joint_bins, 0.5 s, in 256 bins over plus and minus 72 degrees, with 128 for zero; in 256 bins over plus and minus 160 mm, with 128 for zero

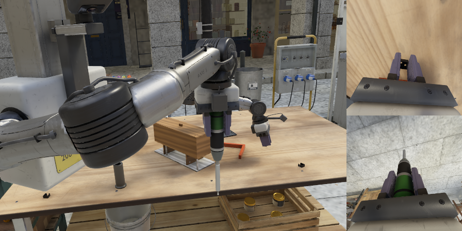R joints 105 9 -83 90 105 -99 -34, 468 53 384, 0 -1 -100, 88 47 0, 33. L joints 61 72 -79 51 99 -57 -22, 494 733 73, 28 2 -96, 5 -100 -1, 18. Torso joints 303. Base. Camera 664 -569 629, -42 85 -30, 90 43 -6

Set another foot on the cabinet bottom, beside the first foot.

128 128 128 128 128 128 128 1 132 159 132 183 120 120 145 1 128 128 128 128
